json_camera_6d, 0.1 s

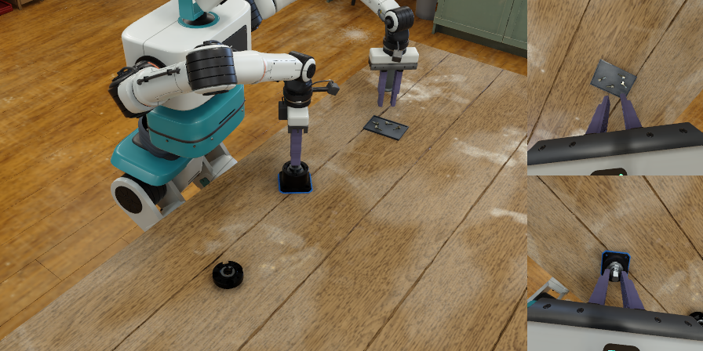R 81 -49 1450, 0 77 64, -1 64 -77, 26. L 364 -220 1675, 1 76 65, -100 2 -1, 26. Base. Camera 982, 0 -77 -64
{"right": {"position": [0.081, -0.049, 1.450], "rotation": [1.000, 0.000, -0.007, -0.005, 0.642, -0.766], "gripper": 0.026}, "left": {"position": [0.364, -0.220, 1.675], "rotation": [0.018, 0.646, -0.763, -1.000, 0.020, -0.006], "gripper": 0.026}, "base": [0.000, 0.000, 0.000]}

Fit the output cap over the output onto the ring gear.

{"right": {"position": [0.081, -0.050, 1.450], "rotation": [1.000, 0.000, -0.008, -0.006, 0.642, -0.766], "gripper": 0.030}, "left": {"position": [0.364, -0.220, 1.675], "rotation": [0.018, 0.646, -0.763, -1.000, 0.020, -0.006], "gripper": 0.026}, "base": [0.000, 0.000, 0.000]}
